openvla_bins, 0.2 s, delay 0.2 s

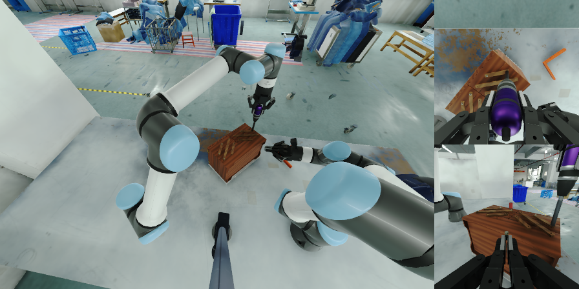R 276 24 764, -94 -16 31, 32 -75 57, 3. L 214 -178 758, -1 61 79, 99 12 -9, 35. Camera 856, 0 -60 -80

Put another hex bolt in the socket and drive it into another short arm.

128 128 128 128 128 128 8 128 126 125 128 128 128 77
